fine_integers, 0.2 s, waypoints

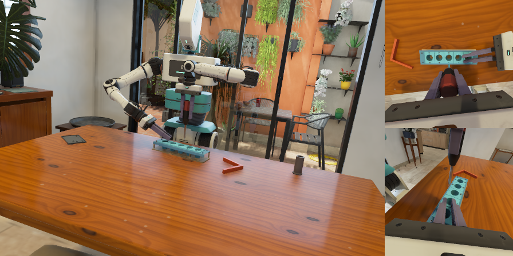R 363 28 77, -15 86 -50, 99 17 0, 15. L 343 111 206, -1 1 -100, 2 -100 -1, 34. Base. Camera 1724 634 500, -92 -32 -23, -35 93 10
36300,2761,7658,-14215,-16829,-8230,1481,34341,11123,20606,-31348,-390,233,3428,0,0,0

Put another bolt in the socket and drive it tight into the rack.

36342,2767,6942,-14209,-16902,-8199,969,34349,11120,20474,-31365,-372,220,0,-6,3,2
